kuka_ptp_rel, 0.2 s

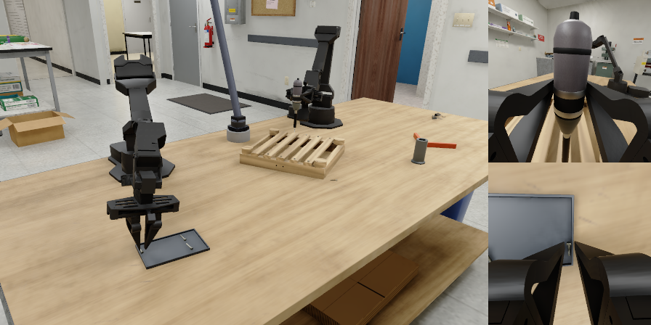R joints -22 32 82 -10 64 170, 504 -682 28, -2 -16 -99, -13 -98 16, 12. L joints 68 -9 158 2 -66 -1, 202 132 201, 40 -91 12, -92 -40 0, 35. Camera 1199 -961 512, -71 59 -37, 64 77 0

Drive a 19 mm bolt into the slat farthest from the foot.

L: GRIP(24.8)
